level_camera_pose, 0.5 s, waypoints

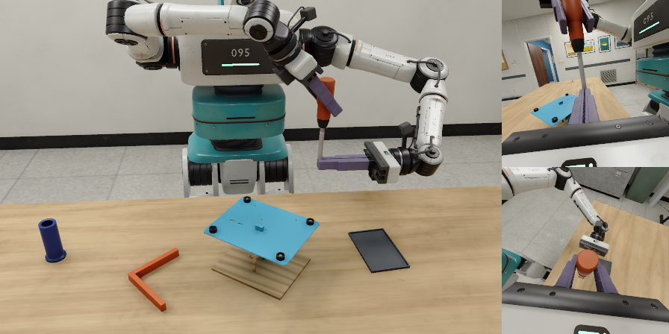R 178 395 967, 61 76 22, 34 0 -94, 37. L 172 540 962, -100 -2 -9, -9 0 100, 1. Base. Camera 1503, 0 50 87, 100 0 0
R545599492561576522534500406037 L543635491400498491491500600001 B500500500

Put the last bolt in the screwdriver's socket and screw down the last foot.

R545599492561576522534500406028 L543635491400498491491500600016
